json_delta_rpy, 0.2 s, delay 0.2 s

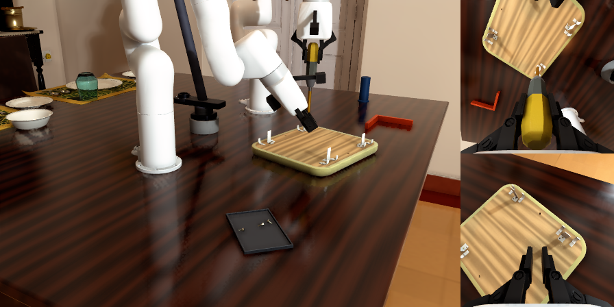R 404 -110 119, 51 32 -79, 44 -89 -8, 14. L 343 75 270, 1 0 -100, -95 -32 0, 31. Camera 765 -1201 454, -45 82 -35, 88 48 0

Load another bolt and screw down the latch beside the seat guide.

{"right": {"position": {"x": -11.5, "y": 0.6, "z": -12.5}, "rotation": {"roll": -1.7, "pitch": 0.4, "yaw": -4.0}}, "left": {"position": {"x": -0.8, "y": 2.1, "z": -5.9}, "grip": 0.00}}
